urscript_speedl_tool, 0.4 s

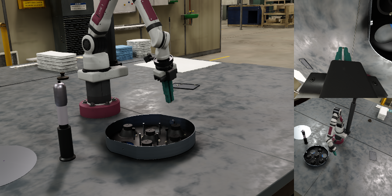R 70 349 1230, 13 95 30, -77 28 -57, 6. Camera 435, -1 27 96, 100 5 0

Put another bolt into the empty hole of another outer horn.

speedl(in_tool([0.008, 0.215, -0.077, -0.30, 0.18, -0.27]), a=5)
rq_move(244)
